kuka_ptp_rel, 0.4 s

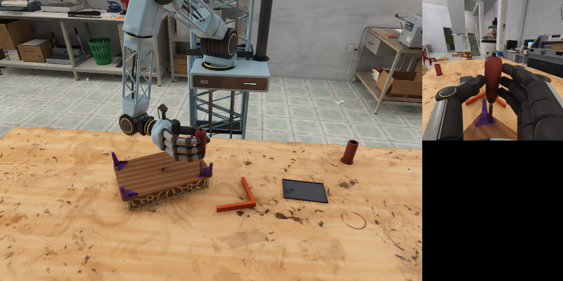R joints 24 53 -10 121 88 99 -82, 623 -30 192, 45 89 2, 89 -45 -2, 29, tips 0 -27 175, 30 25 178, 0 25 178, -30 22 178. Torso joints 484. Camera 1359 60 702, -83 -6 -56, -8 100 2

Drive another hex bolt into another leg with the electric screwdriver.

GRIP(13.7)
